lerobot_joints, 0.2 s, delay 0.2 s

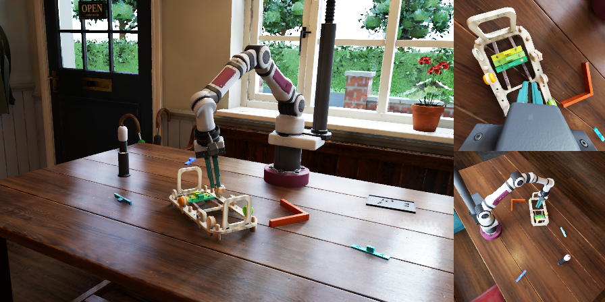R joints 7 51 72 -27 88 112, 432 -61 99, -27 2 -96, -55 82 18, 6. Camera 1375 488 471, -85 -46 -24, -49 87 3
{"j1.pos": 7.5, "j2.pos": 50.6, "j3.pos": 71.7, "j4.pos": -26.8, "j5.pos": 87.9, "j6.pos": 112.4, "grip.pos": 7}

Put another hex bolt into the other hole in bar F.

{"j1.pos": 11.5, "j2.pos": 53.7, "j3.pos": 69.1, "j4.pos": -32.3, "j5.pos": 82.2, "j6.pos": 126.4, "grip.pos": 0}
